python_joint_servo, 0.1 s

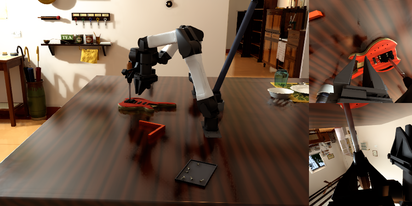R joints 29 4 130 -35 73 -2, 463 -26 922, 69 70 -15, -71 70 1, 27. L joints 37 23 79 76 90 -107, 402 95 871, 3 -1 -100, 59 -81 3, 24. Camera 263 1599 1262, 4 -96 -28, -100 -4 1
right.servo_j([0.500, 0.072, 2.267, -0.615, 1.281, -0.039])
right.gripper.move(0.027)
left.servo_j([0.647, 0.405, 1.379, 1.327, 1.576, -1.863])
left.gripper.move(0.024)

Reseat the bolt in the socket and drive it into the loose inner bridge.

right.gripper.move(0.017)
